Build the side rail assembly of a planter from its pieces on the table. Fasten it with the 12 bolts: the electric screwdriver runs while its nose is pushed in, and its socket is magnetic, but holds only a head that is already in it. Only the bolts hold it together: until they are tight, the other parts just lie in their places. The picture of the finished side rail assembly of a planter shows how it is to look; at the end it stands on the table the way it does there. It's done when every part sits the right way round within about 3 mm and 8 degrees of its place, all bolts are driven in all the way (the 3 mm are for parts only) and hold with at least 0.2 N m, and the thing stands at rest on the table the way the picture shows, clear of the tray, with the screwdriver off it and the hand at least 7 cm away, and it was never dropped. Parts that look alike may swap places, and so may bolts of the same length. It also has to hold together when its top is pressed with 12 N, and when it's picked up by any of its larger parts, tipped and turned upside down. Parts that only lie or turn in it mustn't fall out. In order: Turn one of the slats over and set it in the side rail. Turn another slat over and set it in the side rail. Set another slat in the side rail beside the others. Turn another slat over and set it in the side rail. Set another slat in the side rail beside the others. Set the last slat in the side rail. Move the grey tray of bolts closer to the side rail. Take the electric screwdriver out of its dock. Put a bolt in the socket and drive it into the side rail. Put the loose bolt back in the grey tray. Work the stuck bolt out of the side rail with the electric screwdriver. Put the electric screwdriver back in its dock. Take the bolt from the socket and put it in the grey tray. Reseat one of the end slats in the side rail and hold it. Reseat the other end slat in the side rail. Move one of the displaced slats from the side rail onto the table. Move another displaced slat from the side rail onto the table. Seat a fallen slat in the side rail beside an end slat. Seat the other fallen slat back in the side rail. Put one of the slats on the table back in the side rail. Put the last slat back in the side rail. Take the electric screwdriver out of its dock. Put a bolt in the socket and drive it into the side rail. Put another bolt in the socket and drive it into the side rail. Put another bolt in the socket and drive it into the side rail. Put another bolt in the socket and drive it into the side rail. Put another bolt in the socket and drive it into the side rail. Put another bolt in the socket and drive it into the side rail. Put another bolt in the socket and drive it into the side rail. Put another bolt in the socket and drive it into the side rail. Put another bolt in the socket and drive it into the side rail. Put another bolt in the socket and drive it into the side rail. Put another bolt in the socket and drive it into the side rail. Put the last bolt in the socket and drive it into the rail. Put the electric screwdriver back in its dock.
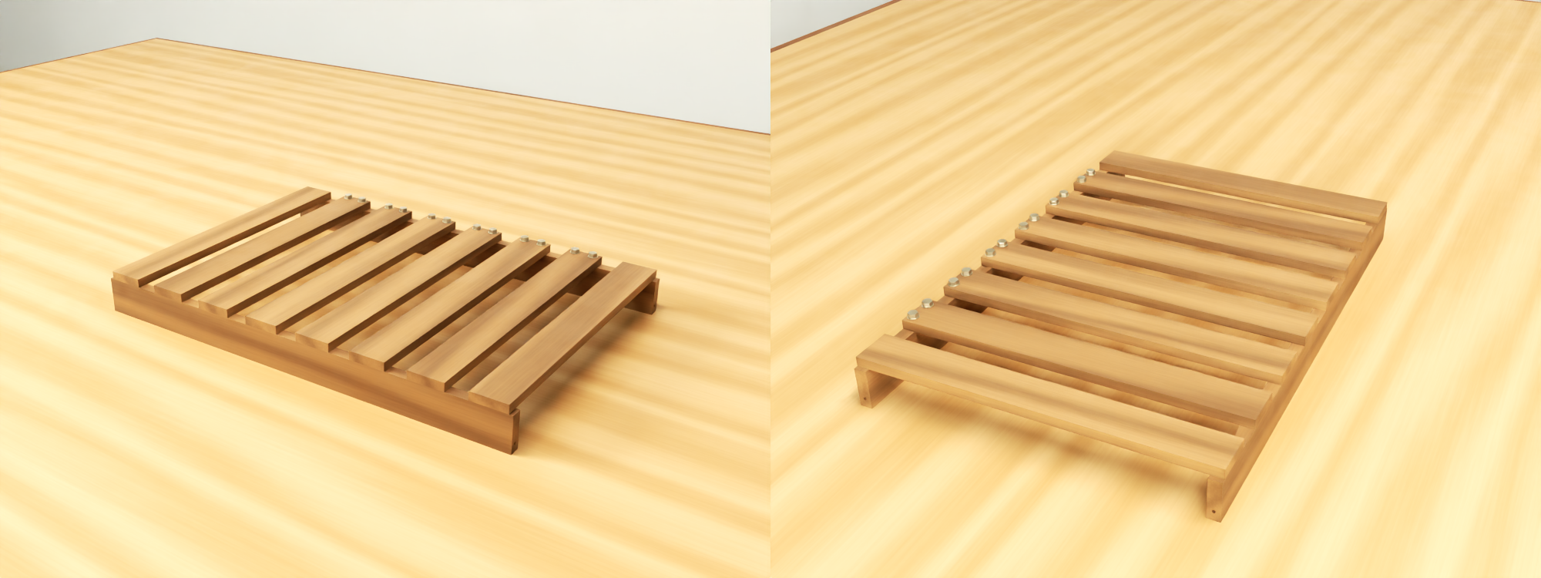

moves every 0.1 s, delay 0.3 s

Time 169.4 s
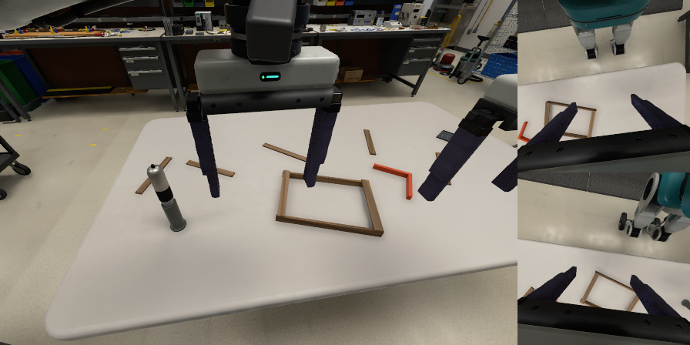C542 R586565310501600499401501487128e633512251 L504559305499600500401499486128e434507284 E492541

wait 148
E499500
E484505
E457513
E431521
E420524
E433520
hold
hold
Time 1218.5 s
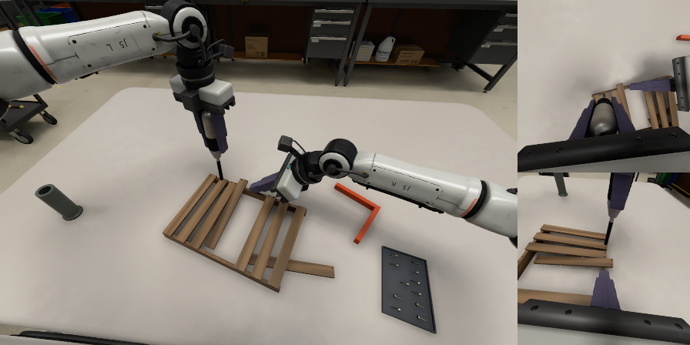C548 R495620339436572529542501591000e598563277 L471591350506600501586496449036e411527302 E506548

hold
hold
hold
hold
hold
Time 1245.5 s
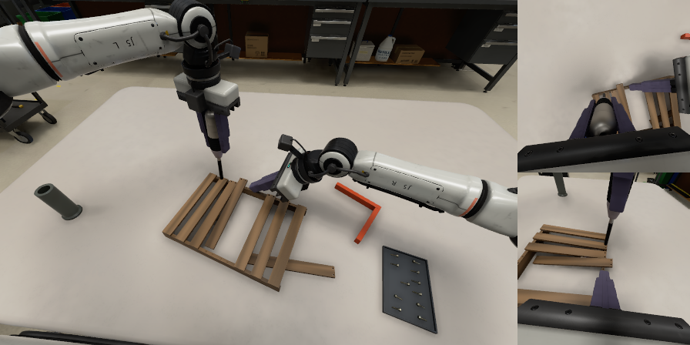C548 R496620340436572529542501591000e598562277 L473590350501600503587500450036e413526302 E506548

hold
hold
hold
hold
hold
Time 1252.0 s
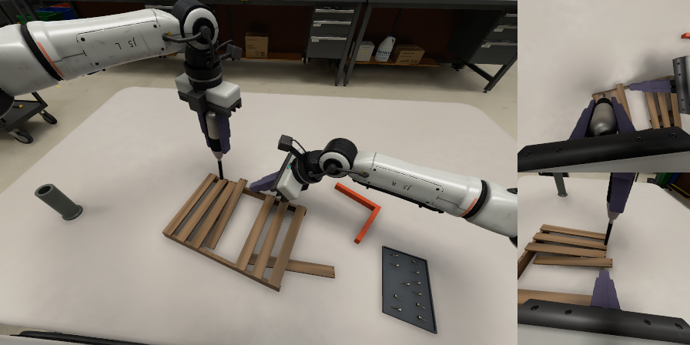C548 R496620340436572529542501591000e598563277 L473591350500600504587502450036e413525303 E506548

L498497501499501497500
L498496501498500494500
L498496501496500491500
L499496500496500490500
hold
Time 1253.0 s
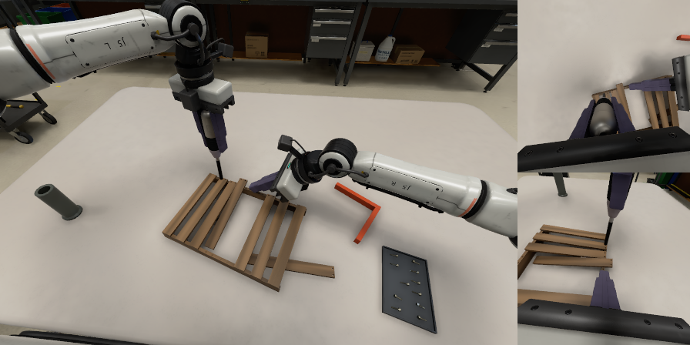C548 R495620340436571529542501591000e598563277 L471591350505600502586496449036e410527302 E506548

L502497499503499506500
hold
L499497501500501501500
L498497501499501498500
L498496501499500498500
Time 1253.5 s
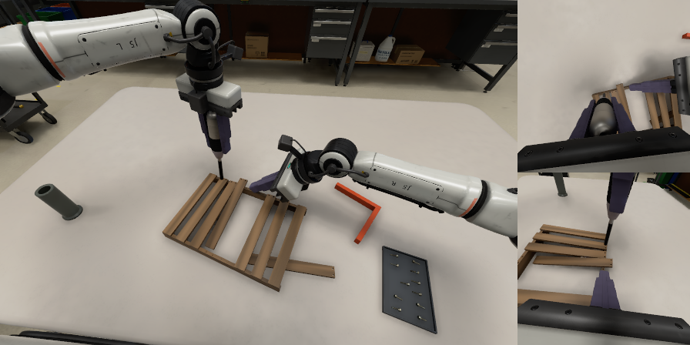C548 R496620340436572529542500591000e598563277 L473591350500600504587502450036e414525303 E506548

L500496500500500499500
hold
hold
hold
hold
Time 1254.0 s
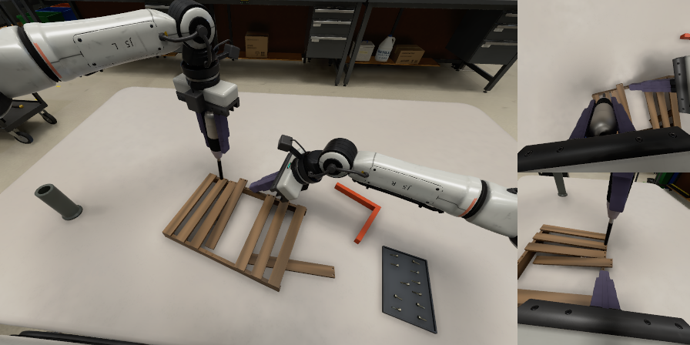C548 R495620340436572529542501591000e598563277 L472591350502600503586500450036e412526302 E506548

hold
hold
hold
hold
hold
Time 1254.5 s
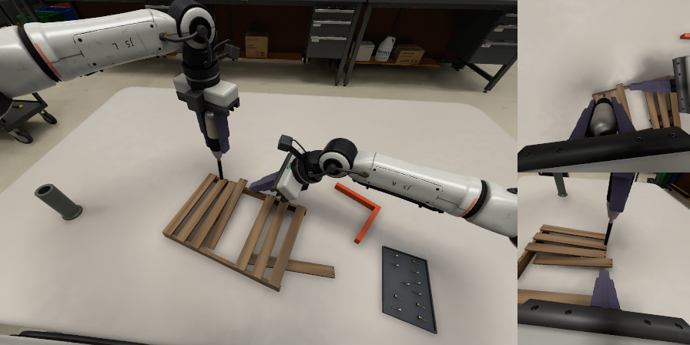C548 R495620340436572529542501591000e598563277 L472591350502600503586500450036e413526302 E506548

hold
hold
hold
hold
hold
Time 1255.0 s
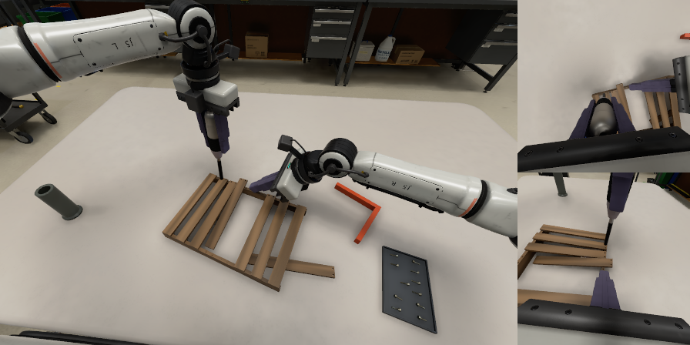C548 R495620340436572529542501591000e598563277 L472591350502600503586500450036e413526302 E506548

hold
hold
hold
hold
hold
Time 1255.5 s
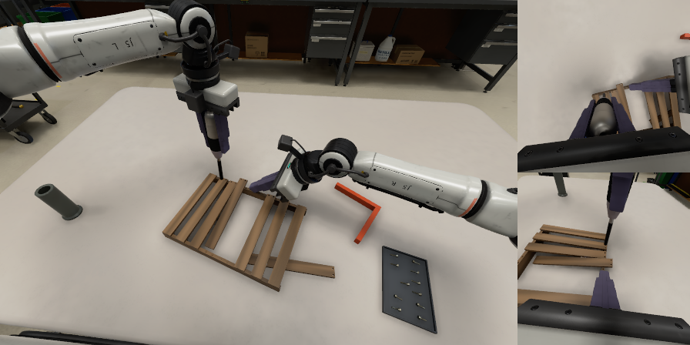C548 R495620340436572529542501591000e598563277 L472591350502600503586500450036e413526302 E506548

hold
hold
hold
L501496500501500502500
hold
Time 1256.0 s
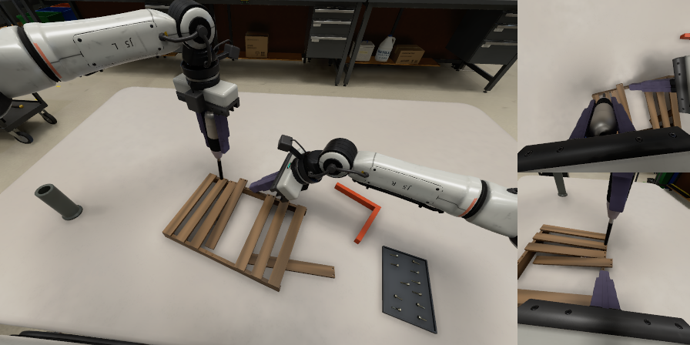C548 R495620340436572529542501591000e598563277 L472591350502600503586500450036e412526302 E506548

L500496501499500498500
L499496501497500494500
L499496501496500491500
L500496501496500490500
L501496500
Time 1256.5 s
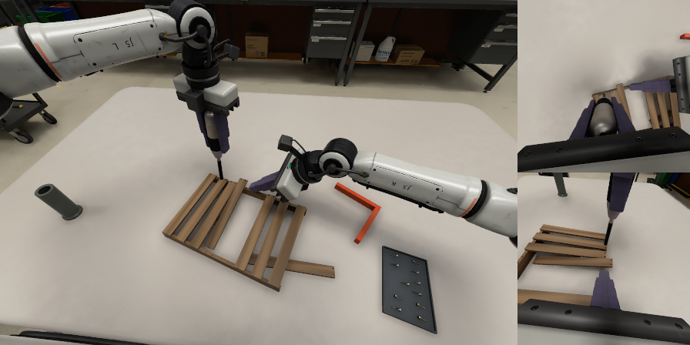C548 R495620340436572529542501591000e598563277 L472591350503600503587499450036e413526302 E506548

L503496499497500493500
L504496498498500496500
L504496498500500499500
L505496498502500503500
L504496499502500505500
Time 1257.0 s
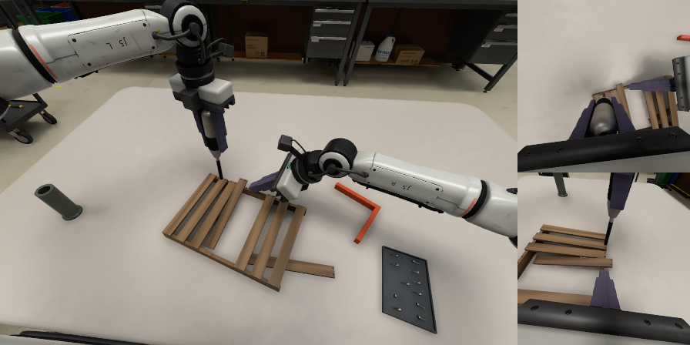C548 R495620340436571529542501591000e598563277 L471591351505600501586496450036e411527302 E506548

L502496499502500505500
L501497500503500505500
L500497500502500503500
L499497501500500500500
L498497501499500497500
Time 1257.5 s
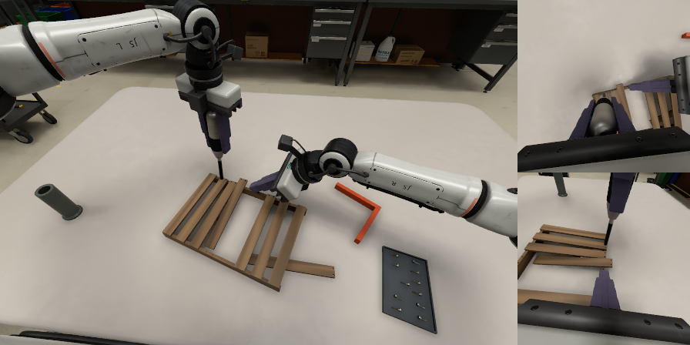C548 R496620340436572529542501591000e598563277 L473591350500600504586502450036e414526303 E506548

L498496501497501494500
L499497501496501491500
L500497500496500490500
hold
hold
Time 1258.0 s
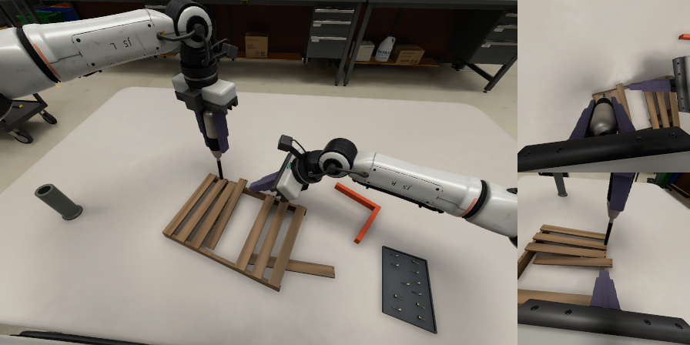C548 R495620340436572529542501591000e598563277 L472591350504600502586497449036e412526302 E506548

L504497498498500496500
L504496498500500499500
L504496498502500503500
L504496499502499505500
L502496500502500505500
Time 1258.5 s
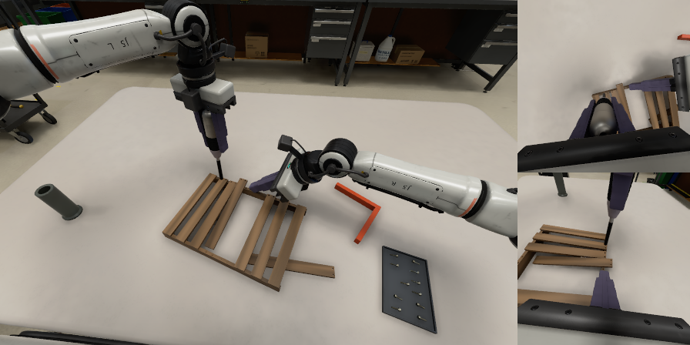C548 R495620340436571529542501591000e598563277 L472591350505600502586497449036e411527302 E506548

L501496500503500505500
L500497500502500503500
L499497501500500500500
L498497501499501497500
L498497501497501493500
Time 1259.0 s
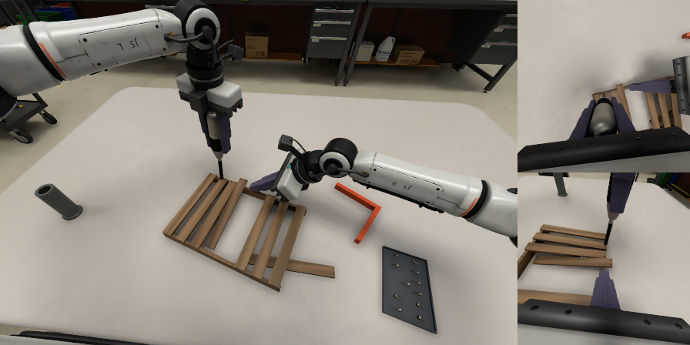C548 R496620340436572529542500591000e598563277 L473590350500600504587502450036e414526303 E506548

L499497501496500491500
L500497500496500490500
L502497499496500491500
L503497499497500493500
L504497498498500496500
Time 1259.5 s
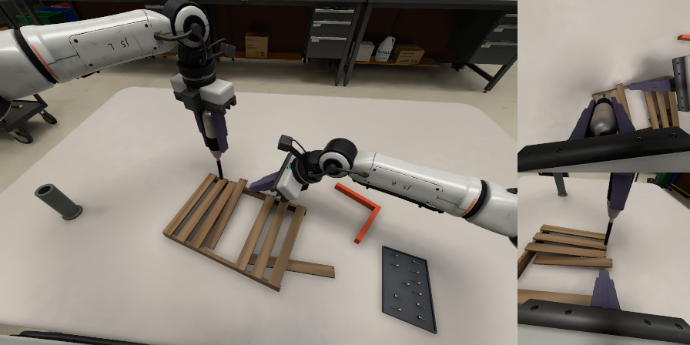C548 R495620340436572529542500591000e598563277 L472591350505600502586497450036e411527302 E506548

L505497498500500499500
L505497498501499503500e505493501
L504497499502499505500
L502496500502500505500
L501496500503500505500
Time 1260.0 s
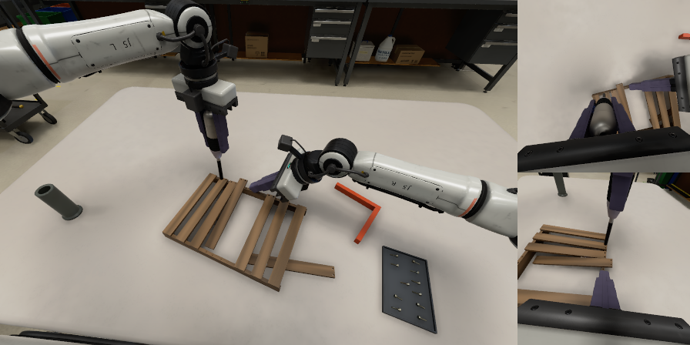C548 R495620340436572529542501591000e598563277 L472591350502600503586500449036e412527302 E506548

L500497501502500503500
L499497501501501500500
L498497501499501496500
L498497501498500493500
L499497501496500491500
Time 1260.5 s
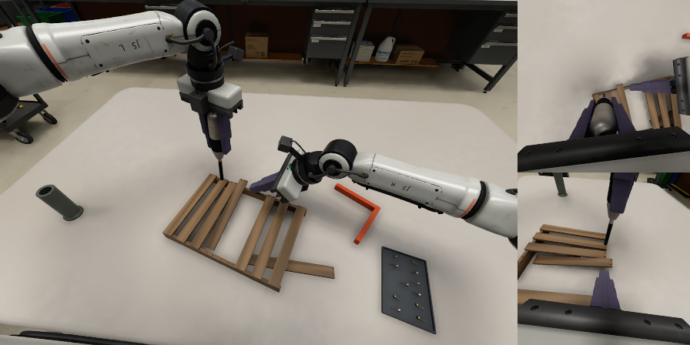C548 R496621340436572529542500591000e598563277 L473591350500600504587502450036e414526303 E506548

L500496501496500490500
L501496500496500491500
L503496499497500493500
L503496498499500496500
L504496498500500499500
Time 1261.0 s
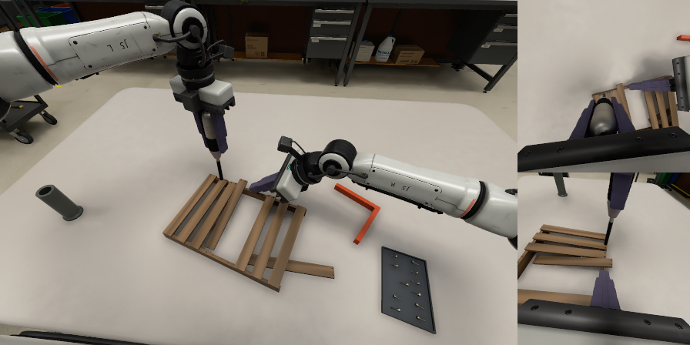C548 R495621340436571529542500591000e598563277 L471591351506600501586496450036e411527302 E506548

L504497499501499503500
L504497499503499505500
L502497499503500505500
L501497500502500505500
L499497500502500503500
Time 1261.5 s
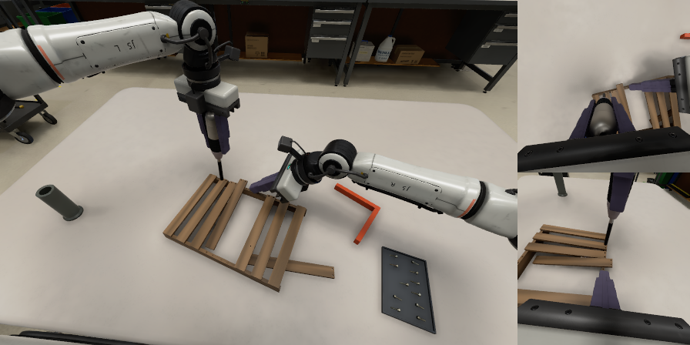C548 R495621340436572529542500591000e598563277 L473591350501600503586501450036e413526303 E506548

L498497501501501500500
L498497501499501497500
L498497501497500494500
L499496500496500491500
L500496500496500490500
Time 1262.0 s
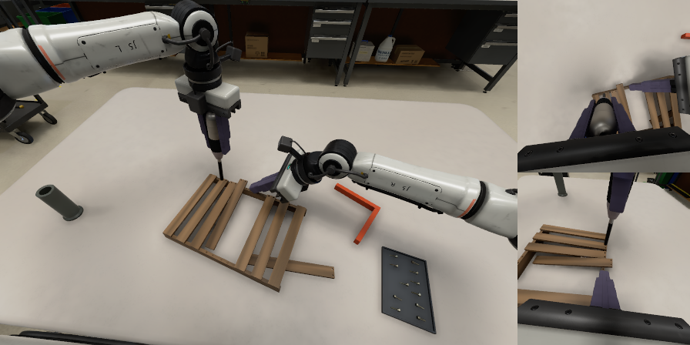C548 R495621340436572529542500591000e598563277 L473591350501600503586500450036e413526303 E506548

L502496499496500491500
L503496499497500493500
L503496498498500496500
L504496498500500499500
L504496498501500503500
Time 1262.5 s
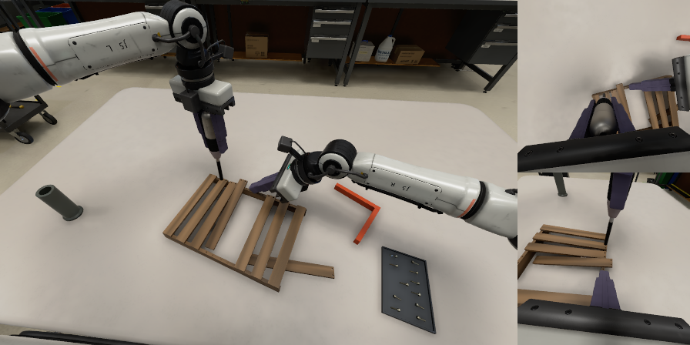C548 R495621340436571529542500591000e598563277 L471591350506600501586496449036e411528302 E506548

L504496498502499505500
L502496499503500506500
hold
L499497501500500501500
L498498501499500498500
